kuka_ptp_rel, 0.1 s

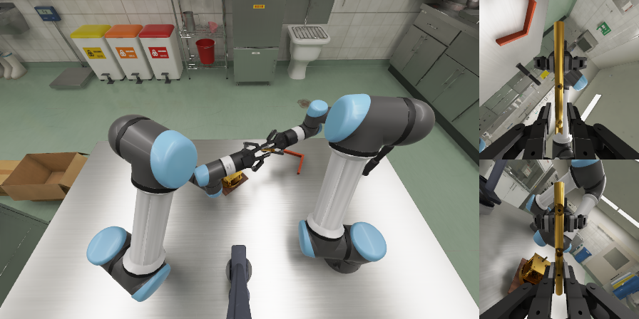R joints -7 26 102 40 33 137, 470 -131 199, -43 90 -3, 63 32 71, 11. L joints 33 34 125 249 58 -45, 408 -112 246, 43 -90 -1, 64 30 70, 25. Camera -86 -1 856, 60 -1 -80, -2 -100 0

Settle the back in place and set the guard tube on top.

R: GRIP(0.3)
L: PTP_REL {A1 0.26, A2 -0.28, A3 -0.01, A4 -0.30, A5 0.26, A6 0.00}
